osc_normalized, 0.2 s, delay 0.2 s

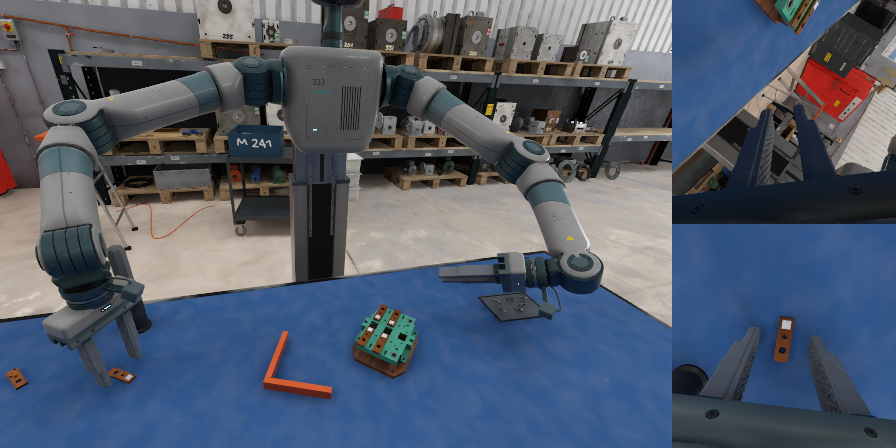R 575 -536 33, -1 0 -100, 85 -53 0, 54. L 551 175 124, -60 -72 -35, 32 -61 72, 23. Base. Camera 1069 -253 551, -86 24 -44, 25 97 4

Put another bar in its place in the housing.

[0.007, 0.001, -0.026, 0.000, 0.000, 0.000, 0.53, 0.000, 0.000, 0.000, 0.000, 0.000, 0.000, 0.64, 0.000, 0.000, 0.000]
